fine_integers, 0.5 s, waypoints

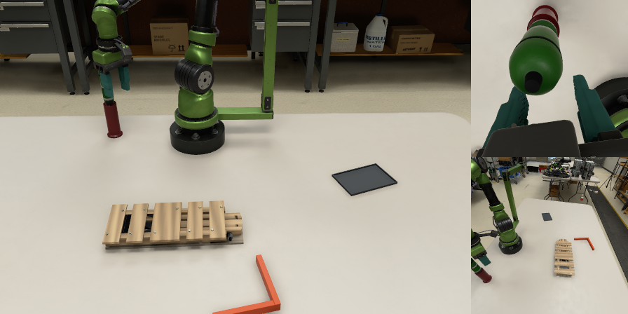R -7 -228 174, 0 0 -100, -78 63 0, 50. Camera 1177 86 723, -83 2 -56, 3 100 0
-680,-22815,17428,-13588,28324,-30,5008

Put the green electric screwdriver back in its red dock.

done
